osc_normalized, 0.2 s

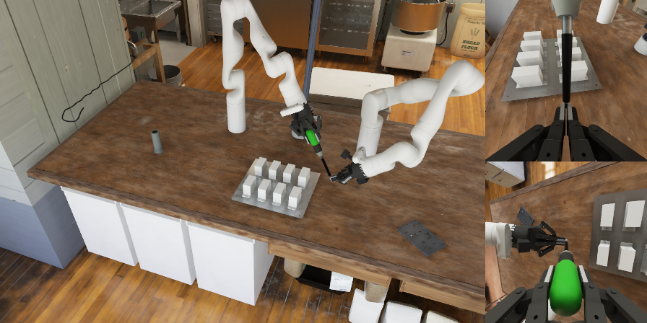R 393 130 273, 9 49 -87, 0 -87 -49, 34. L 415 245 114, -13 -74 -66, -99 17 0, 2. Camera 1689 368 1190, -72 -30 -62, -36 93 -3

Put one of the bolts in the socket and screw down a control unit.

[-0.002, 0.005, -0.014, -0.001, -0.038, 0.070, 0.43, 0.000, 0.000, 0.000, 0.000, 0.000, 0.000, 1.00]
